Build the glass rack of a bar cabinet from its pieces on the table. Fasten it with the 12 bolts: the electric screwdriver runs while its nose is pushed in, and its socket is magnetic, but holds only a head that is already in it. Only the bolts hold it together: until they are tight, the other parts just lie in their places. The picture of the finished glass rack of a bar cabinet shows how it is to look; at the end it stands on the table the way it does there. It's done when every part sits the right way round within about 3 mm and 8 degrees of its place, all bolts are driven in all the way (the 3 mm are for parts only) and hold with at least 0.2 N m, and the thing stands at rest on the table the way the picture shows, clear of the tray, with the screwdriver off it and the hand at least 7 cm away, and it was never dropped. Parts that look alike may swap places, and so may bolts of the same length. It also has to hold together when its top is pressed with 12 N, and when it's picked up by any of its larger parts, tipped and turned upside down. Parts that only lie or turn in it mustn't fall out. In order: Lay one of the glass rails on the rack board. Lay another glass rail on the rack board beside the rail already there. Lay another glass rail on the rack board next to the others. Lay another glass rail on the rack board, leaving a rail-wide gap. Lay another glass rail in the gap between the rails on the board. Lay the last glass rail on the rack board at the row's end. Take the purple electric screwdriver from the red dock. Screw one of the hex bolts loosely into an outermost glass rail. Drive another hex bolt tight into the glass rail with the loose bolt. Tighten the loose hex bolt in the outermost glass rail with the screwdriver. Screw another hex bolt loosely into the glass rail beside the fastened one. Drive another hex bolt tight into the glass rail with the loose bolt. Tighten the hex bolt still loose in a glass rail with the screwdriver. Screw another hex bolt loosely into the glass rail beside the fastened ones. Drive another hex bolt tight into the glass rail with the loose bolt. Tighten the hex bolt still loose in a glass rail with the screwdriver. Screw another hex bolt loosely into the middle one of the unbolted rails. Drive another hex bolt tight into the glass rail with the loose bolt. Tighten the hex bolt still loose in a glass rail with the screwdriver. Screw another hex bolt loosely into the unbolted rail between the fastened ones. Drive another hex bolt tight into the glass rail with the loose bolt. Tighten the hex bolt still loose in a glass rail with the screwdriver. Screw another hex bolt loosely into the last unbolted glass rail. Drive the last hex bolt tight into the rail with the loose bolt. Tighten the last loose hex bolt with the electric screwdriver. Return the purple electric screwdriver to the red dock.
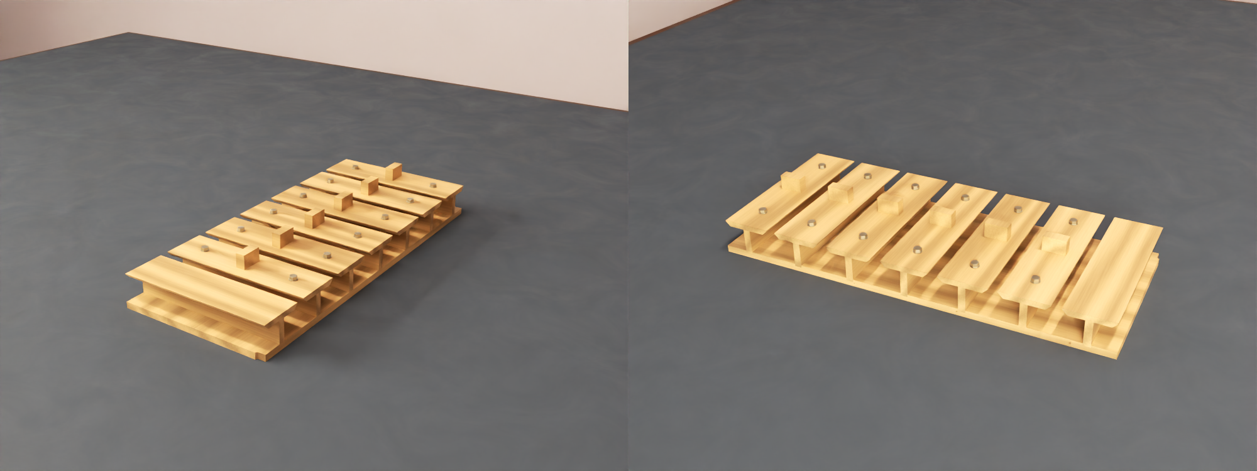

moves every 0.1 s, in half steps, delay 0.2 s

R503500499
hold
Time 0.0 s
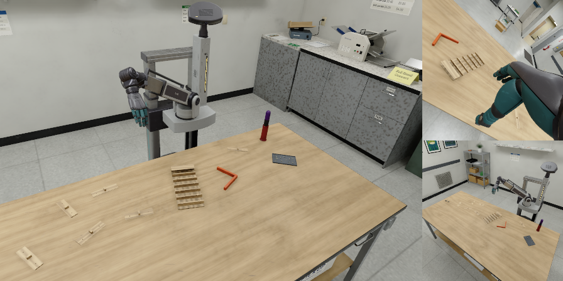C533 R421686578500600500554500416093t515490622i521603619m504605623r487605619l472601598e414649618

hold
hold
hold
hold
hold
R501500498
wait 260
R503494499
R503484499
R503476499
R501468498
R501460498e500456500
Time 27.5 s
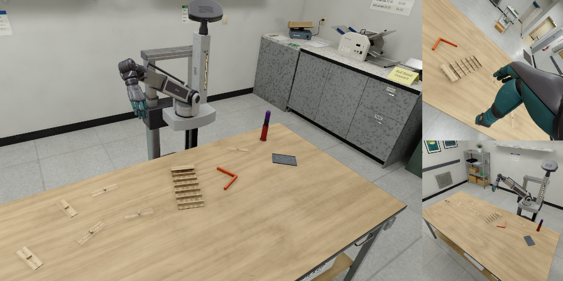C533 R421672578500600500554500416093t515490622i521603619m504605623r487605619l472601598e414636617

R503432499e503424503
R503430497e503422503
R502428496e502418505
R501428498e502416505
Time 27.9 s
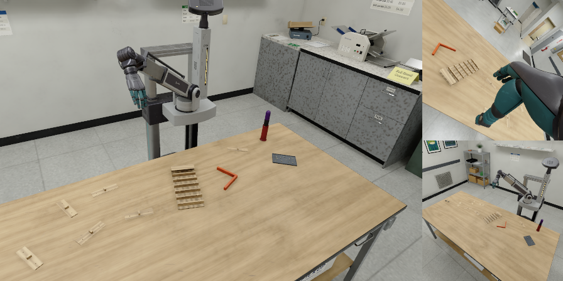C533 R422657578500600500554500416093t515490622i521603619m504605623r487605619l472601598e414621617

R501430498e501418507
R501434498e503420508
R503438499e503422508
R503442497e505426509
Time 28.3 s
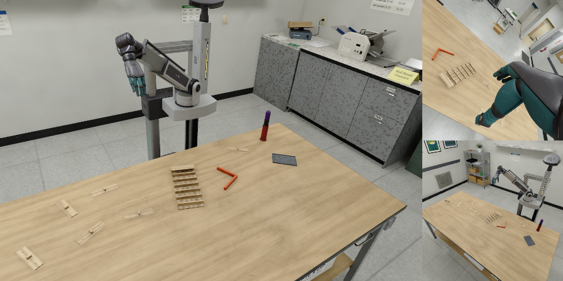C533 R421641578500600500554500416093t515490622i521603619m504605623r487605619l472601598e414606617

R502448496e503432508
R501456498e503438508
R501464498e504448510
R503474497e505456509
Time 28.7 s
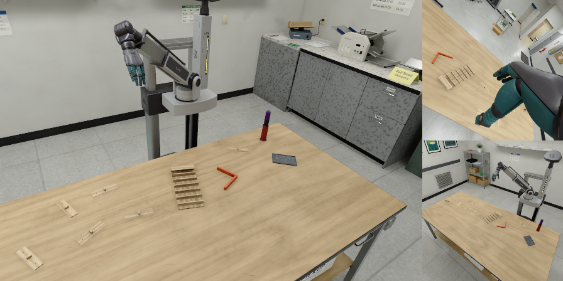C533 R421629578500600500554500416093t515490622i521603619m504605623r487605619l472601598e414594617

R503482497e505466509
Re503474508
R501498498e503484508
Re503486508
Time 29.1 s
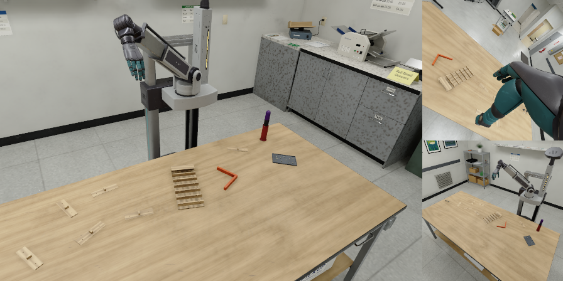C533 R422625578500600500554500416093t515490622i521603619m504605623r487605619l472601598e414589617

Re503484508
Re503484508
Re503484508
hold
R502492496
R501478498
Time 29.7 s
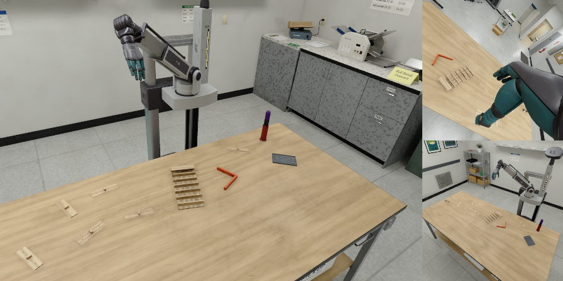C533 R421625578500600500554500416093t515490622i521603619m504605623r487605619l472601598e414589617

R503462499
R503450499e501448503
R503446497e501442503
R503452497e501446503
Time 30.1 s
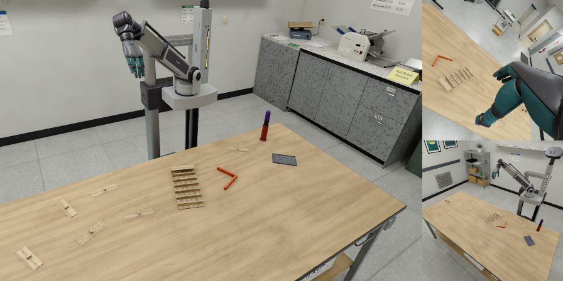C533 R421619578500600500554500416093t515490622i521603619m504605623r487605619l472601598e414582616

R503462499
R503476499e500472504
hold
hold
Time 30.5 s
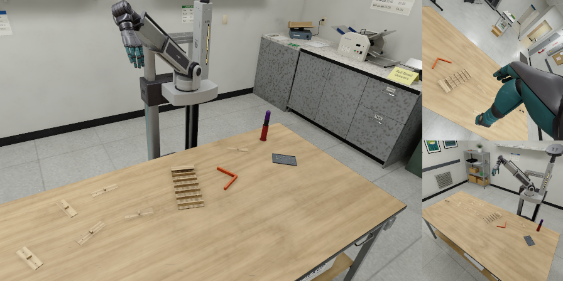C533 R421609578500600500554500416093t515490622i521603619m504605623r487605619l472601598e414574616

hold
hold
hold
hold
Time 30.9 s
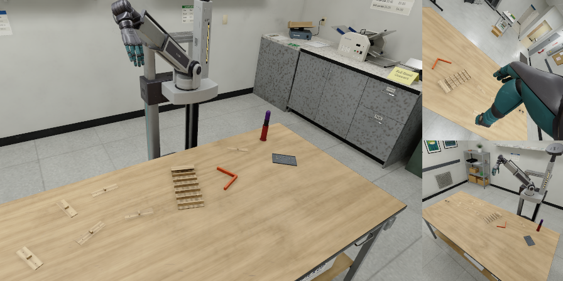C533 R421608578500600500554500416093t515490622i521603619m504605623r487605619l472601598e414574616

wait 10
R501498498500502500500
R501488498502506496500
R503482497502514494500
R502488496506526492500
R501500498507534488500
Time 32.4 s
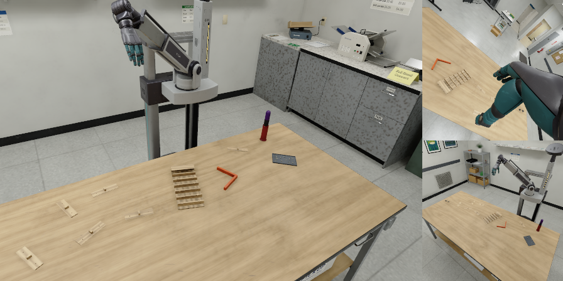C533 R421607578502600501551500414093t515490622i521603619m504605623r487605619l472601598e414572617

R501506498506536485500
R501508498504532486500
R501510498502524490500
R501510498503516493500
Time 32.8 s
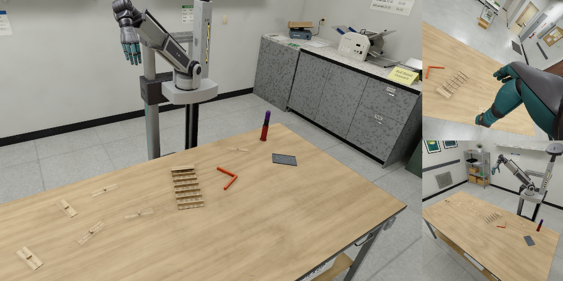C533 R421606578512599503528500404093t515490622i521603619m504605623r487605619l472601598e414573619

R501506498502508496500
hold
hold
R503500499
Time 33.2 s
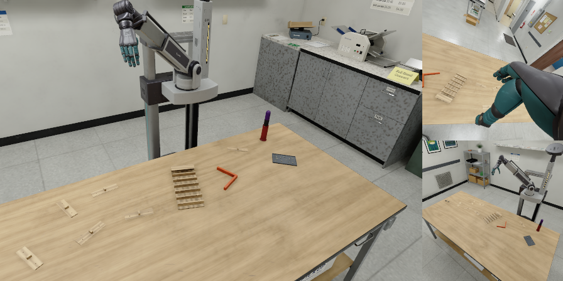C533 R421608578517598503518500402093t515490622i521603619m504605623r487605619l472601598e415575620

hold
B500498500
B501493500
B502487500
B502480500
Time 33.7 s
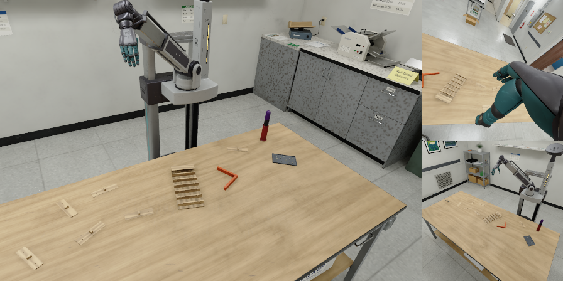C533 R421608578517599503518500402093t515490622i521603619m504605623r487605619l472601598e414575619

B503472500
B504465500
B505459500
B506454500
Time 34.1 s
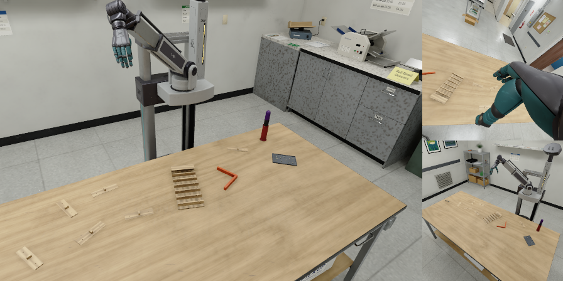C533 R411608570517599503518500402093t515490622i521603619m504605623r487605619l472601598e404575611

B507448500
B507443500
B507440500
B508437500
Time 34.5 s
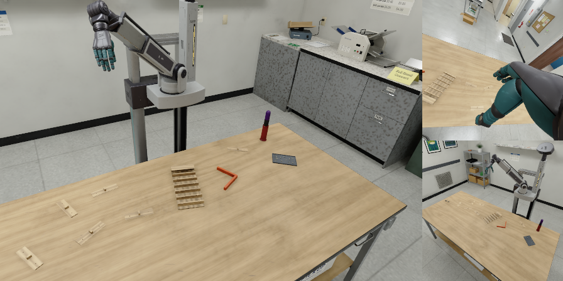C533 R394608555517599503518500402093t515490622i521603619m504605623r487605619l472601598e387575597

B508433499
B508431499
B508430500
B509430500
